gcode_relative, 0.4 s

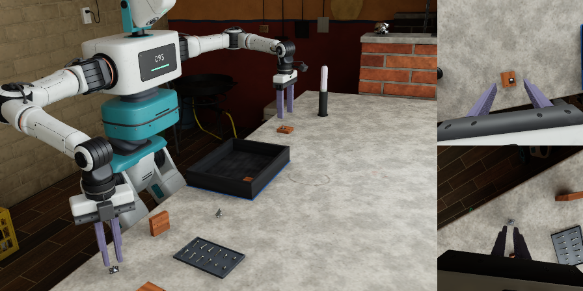R 411 -584 46, 0 0 -100, 58 81 0, 18. L 430 436 86, 0 0 -100, -7 -100 0, 76. Base. Camera 1050 -1151 637, -48 80 -38, 87 49 -5

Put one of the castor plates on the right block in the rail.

T2 G91 G1 X-1.7 Y7.5 Z-28.0
